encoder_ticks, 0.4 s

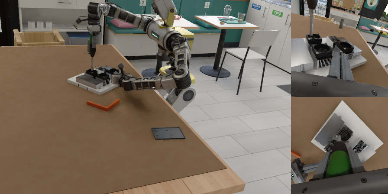R joints 108 13 -89 71 -75 100 -120, 491 -36 250, 1 0 -100, 0 -100 0, 37. L joints 57 65 -83 107 -14 45 -107, 381 99 110, 0 -99 -14, -100 0 0, 2. Torso joints 318. Base. Camera 946 1704 818, -39 -81 -44, -92 38 11
3277,2197,1032,2857,1195,3183,680,37,2696,2782,1102,3261,1884,2565,832,2,318,0,0,2048

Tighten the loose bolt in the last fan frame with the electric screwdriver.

3282,2298,1040,2949,1197,3196,672,0,2696,2782,1102,3261,1884,2565,831,5,318,0,0,2048
